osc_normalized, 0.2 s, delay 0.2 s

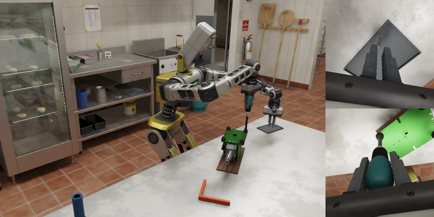R 468 -86 273, 0 0 -100, -27 -96 0, 35. L 549 244 46, 0 0 -100, -100 1 0, 10. Base. Camera 799 -1554 798, -47 81 -35, 86 51 -1

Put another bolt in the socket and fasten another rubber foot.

[0.000, 0.000, 0.000, 0.000, 0.000, 0.000, 0.55, -0.002, 0.010, -0.059, 0.000, 0.000, 0.000, 0.82, 0.000, 0.000, 0.000]
